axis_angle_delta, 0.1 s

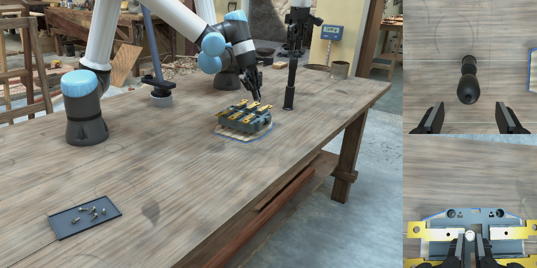R 470 38 144, 41 -2 -91, 7 -100 5, 11. L 463 331 278, 0 0 -100, 0 -100 0, 56. Camera 1072 -979 520, -59 69 -42, 76 65 1

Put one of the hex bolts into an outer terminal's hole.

right position: -0.4 2.7 -1.2; rotation: 0.62 0.32 -0.72 4.6; gripper: 0.8
left position: 0.0 0.0 0.0; rotation: -1.00 0.02 0.04 0.1
